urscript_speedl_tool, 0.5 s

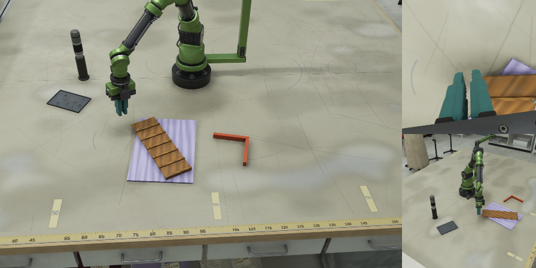R -269 1007 1192, -6 100 -7, 82 9 57, 11. Camera 1079, 2 68 73, 100 -2 0

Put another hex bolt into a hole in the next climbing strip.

speedl(in_tool([0.218, -0.084, 0.007, 0.19, 0.82, -0.35]), a=5)
rq_move(184)
